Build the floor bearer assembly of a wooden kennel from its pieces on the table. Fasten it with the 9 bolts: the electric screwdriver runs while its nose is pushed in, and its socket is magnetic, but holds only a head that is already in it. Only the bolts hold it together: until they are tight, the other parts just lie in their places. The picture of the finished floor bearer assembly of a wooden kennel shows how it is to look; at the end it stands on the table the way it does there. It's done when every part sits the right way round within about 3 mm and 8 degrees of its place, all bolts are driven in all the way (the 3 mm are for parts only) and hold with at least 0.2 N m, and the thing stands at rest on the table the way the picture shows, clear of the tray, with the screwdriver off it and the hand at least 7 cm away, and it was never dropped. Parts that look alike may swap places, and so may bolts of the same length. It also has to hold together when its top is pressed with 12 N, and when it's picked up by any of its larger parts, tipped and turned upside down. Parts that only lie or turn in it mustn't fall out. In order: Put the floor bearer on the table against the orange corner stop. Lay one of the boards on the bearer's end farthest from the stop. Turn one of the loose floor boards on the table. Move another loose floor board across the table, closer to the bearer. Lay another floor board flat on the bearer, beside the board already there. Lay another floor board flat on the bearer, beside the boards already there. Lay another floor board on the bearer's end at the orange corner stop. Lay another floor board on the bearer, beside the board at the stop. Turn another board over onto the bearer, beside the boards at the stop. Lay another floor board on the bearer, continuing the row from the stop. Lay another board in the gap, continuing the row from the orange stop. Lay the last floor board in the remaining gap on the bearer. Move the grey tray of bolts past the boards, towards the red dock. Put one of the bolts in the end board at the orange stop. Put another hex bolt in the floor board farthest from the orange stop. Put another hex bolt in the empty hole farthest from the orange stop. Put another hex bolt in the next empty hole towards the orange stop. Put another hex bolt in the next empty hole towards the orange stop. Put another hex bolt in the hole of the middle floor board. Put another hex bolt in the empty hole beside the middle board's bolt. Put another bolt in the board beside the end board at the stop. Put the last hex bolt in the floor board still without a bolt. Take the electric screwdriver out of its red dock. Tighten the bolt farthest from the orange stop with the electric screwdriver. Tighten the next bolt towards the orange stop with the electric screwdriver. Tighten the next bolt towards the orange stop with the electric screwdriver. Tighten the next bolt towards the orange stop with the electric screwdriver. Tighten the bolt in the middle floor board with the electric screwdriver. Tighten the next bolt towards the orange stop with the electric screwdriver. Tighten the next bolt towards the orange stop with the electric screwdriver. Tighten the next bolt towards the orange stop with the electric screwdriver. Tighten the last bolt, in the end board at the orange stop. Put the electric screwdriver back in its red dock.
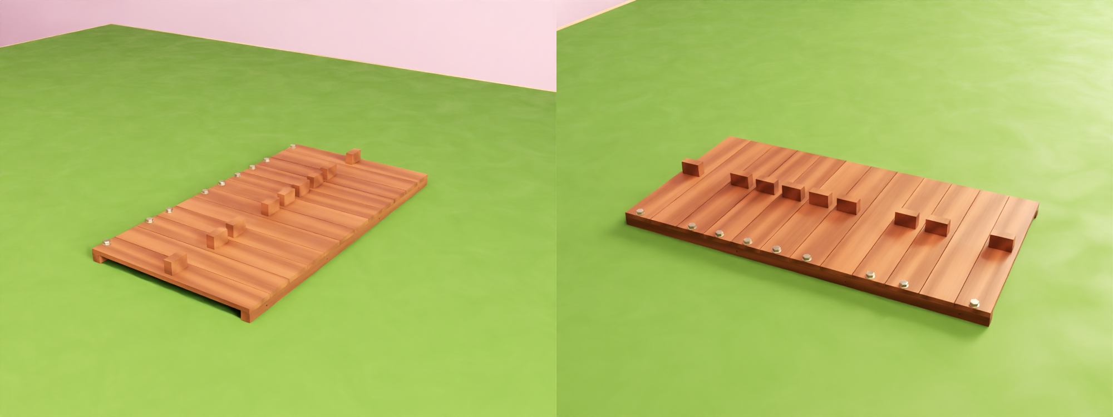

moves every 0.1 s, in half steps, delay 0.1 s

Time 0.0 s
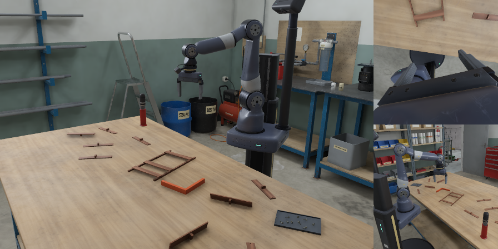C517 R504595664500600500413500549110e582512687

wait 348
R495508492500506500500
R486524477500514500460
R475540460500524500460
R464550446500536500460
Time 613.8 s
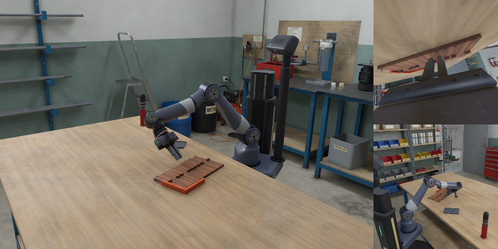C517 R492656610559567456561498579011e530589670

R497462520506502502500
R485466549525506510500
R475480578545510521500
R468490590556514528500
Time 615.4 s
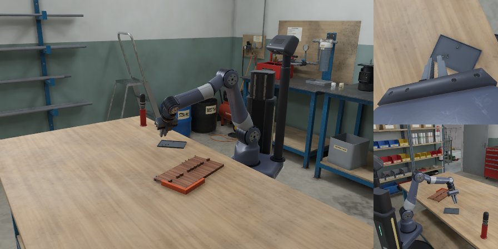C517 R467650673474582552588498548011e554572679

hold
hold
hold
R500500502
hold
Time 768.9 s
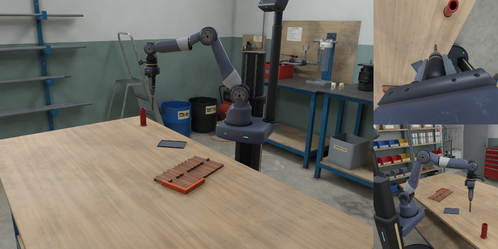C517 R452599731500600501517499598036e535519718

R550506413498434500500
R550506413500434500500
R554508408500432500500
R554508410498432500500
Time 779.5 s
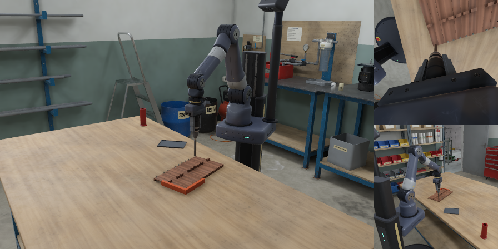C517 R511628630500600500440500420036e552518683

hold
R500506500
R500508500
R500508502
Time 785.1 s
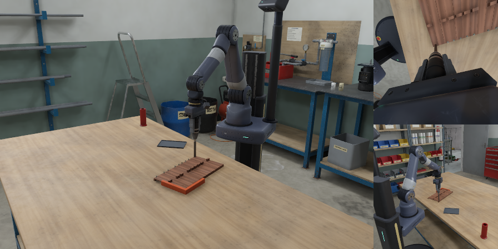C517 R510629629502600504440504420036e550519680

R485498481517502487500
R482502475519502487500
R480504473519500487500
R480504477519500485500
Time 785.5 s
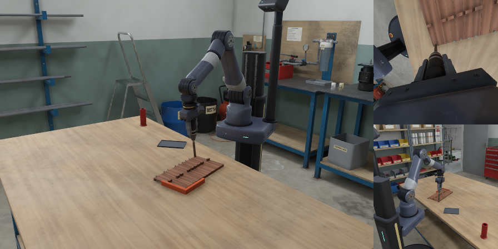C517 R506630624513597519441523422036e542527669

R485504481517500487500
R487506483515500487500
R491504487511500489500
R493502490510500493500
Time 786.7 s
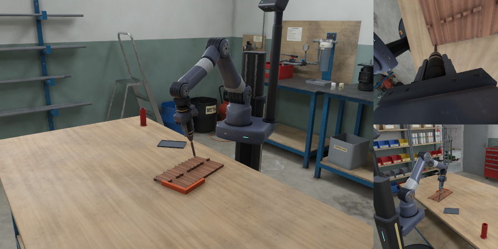C517 R504628621516596522442527423036e540531666

R504486500481500513500
R502488500481500513500
R502490498483500513500
R502490496487500511500
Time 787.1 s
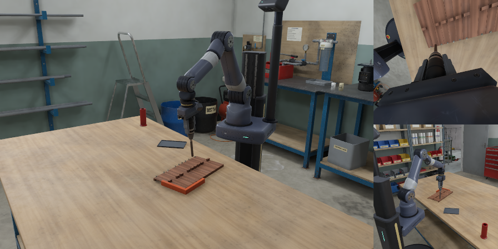C517 R505626620506599508440510421036e545524673

R502492494489500509500
R502494494490500507500
R500496494492500505500
R498496494494500502500
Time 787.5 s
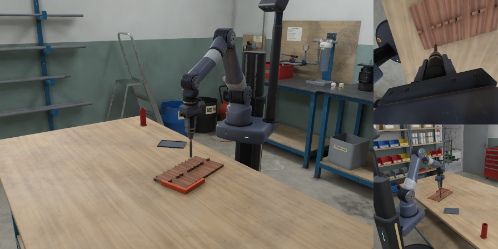C517 R505625618501600501440501420036e548522675

R498496496
hold
hold
hold
R502498502500500502500
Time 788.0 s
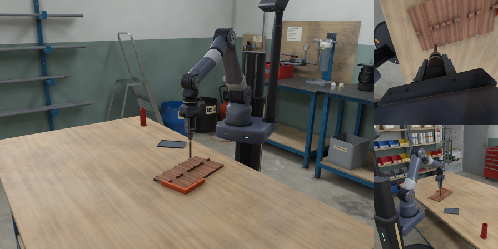C517 R504625618501600500440500420036e548522675

hold
hold
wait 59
R498496504
R494498506
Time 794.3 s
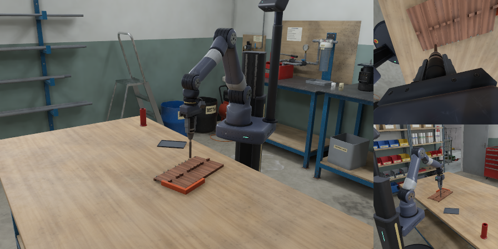C517 R504625618500600500440500420036e548522675

R495500510
R495502510
R497502508500502500500
R496502506
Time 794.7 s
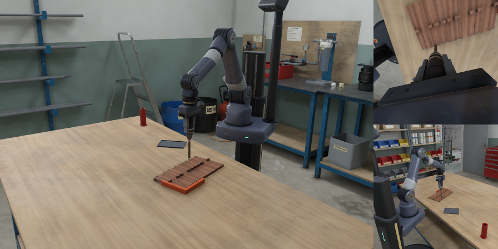C517 R503626619500600500439500420036e547522675

R498502504
R500500504
hold
R500498502
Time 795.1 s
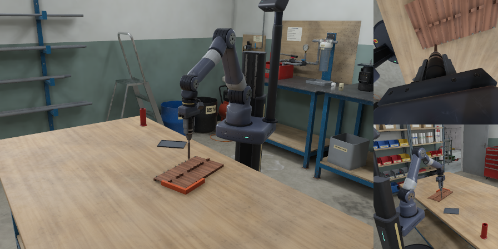C517 R503627620500600500439500421036e547522675

R500500502
hold
R502498502
R502500502
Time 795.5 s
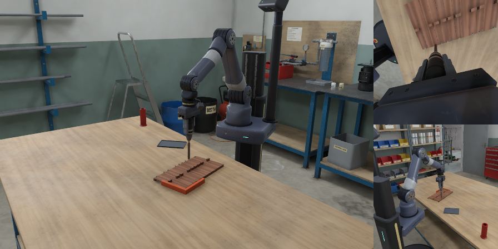C517 R503628620500600500439500421036e547522675

hold
R500502502
hold
R500504502
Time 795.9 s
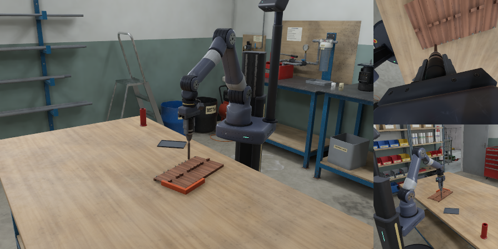C517 R503628620500600500439500421036e547522675

R502504502
R502506502
R502508502
R500508502
R500510504
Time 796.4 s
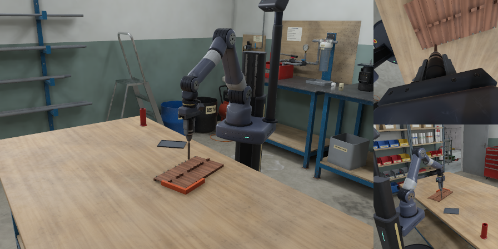C517 R503628620499600500439499421036e547523675

R500512504
R500508502500500500500
hold
hold
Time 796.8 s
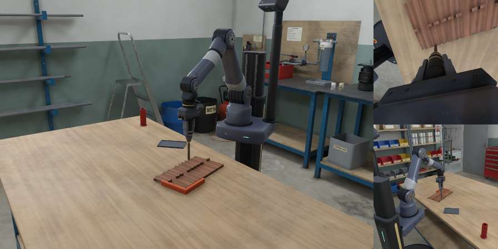C517 R503629620500600500439500421036e546523675

hold
R500508502
hold
R500508502
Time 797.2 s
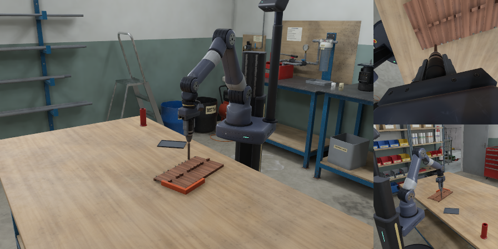C517 R503629620500600500439500421036e546523675

hold
R500508500
hold
R502508502
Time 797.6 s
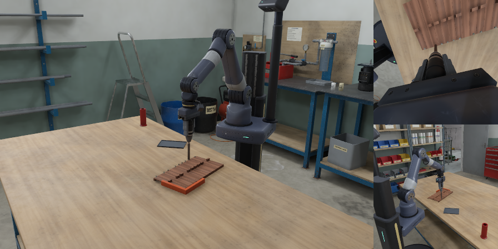C517 R503629620500600500439500421036e546523674

hold
R500506502
R500508502
hold
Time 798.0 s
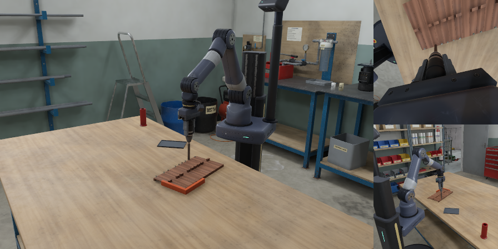C517 R503630620499600500439500421036e546523674

hold
hold
hold
R502508502
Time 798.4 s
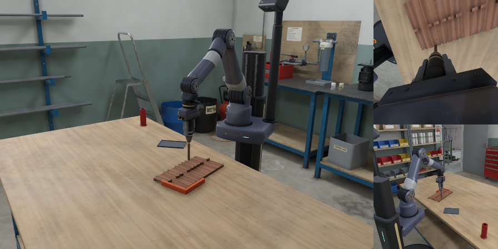C517 R503630620499600500439500421036e546523674

hold
hold
R502508500
hold
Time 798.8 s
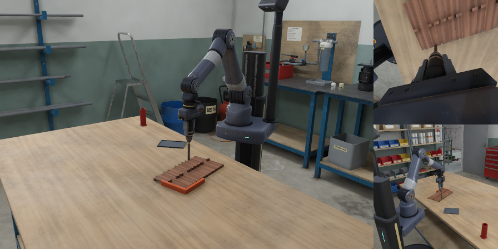C517 R503630620499600500439500421036e546523674

R500508500
R500508502
hold
R500508502
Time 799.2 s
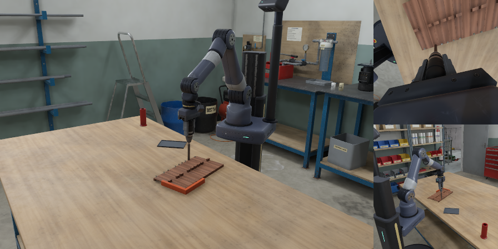C517 R503630620499600500439500421036e546523674

R500508502
hold
hold
hold
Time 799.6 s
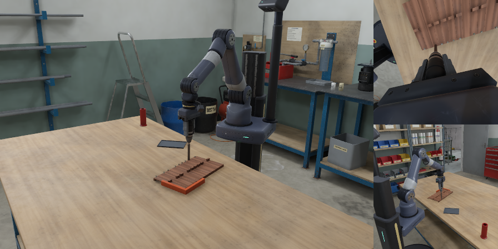C517 R503630620499600500439500421036e546523674

hold
hold
hold
hold
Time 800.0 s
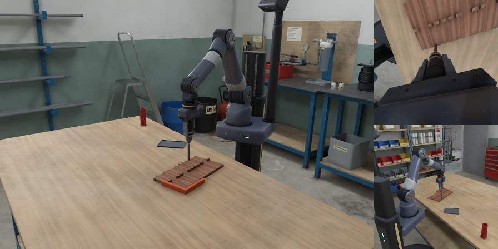C517 R503630620499600500439500421036e546523674

hold
hold
hold
hold
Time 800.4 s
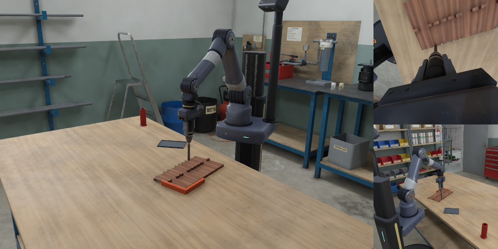C517 R503630620499600500439500421036e546523674

hold
hold
hold
hold
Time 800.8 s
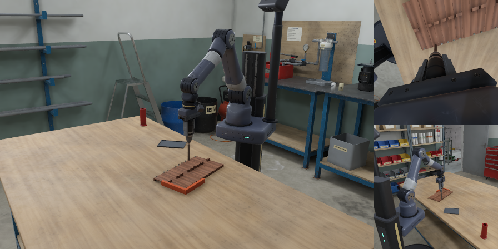C517 R503630620499600500439500421036e546523674

R500506502
R500500502
R500496500
R498496496504500498500
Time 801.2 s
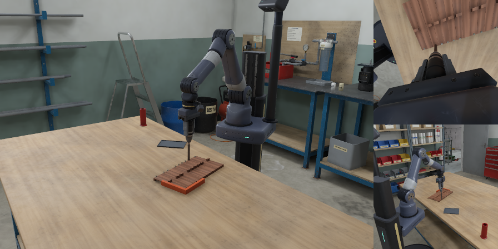C517 R503630620499600500439500421036e546523675

R493496492506500496500
R489496489509500491500
R485496485513500489500
R483498481519500487500
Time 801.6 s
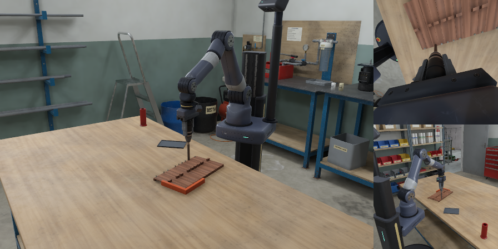C517 R501629618505600507440509421036e542528669

R482502477519500485500
R482506477519500485500
R483508479517500487500
R485506481517502487500
